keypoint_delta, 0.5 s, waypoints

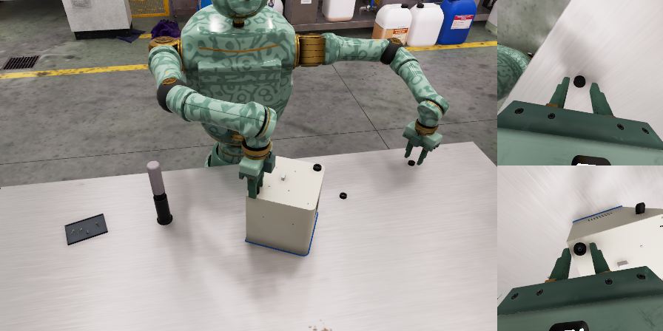R 19 701 710, 0 100 0, 37 0 93, 36. L 586 877 1040, -1 100 1, 62 1 -78, 39. Base. Camera 1667, 0 66 75, 100 0 0

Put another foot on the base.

R500500500 L499515499 B500500500
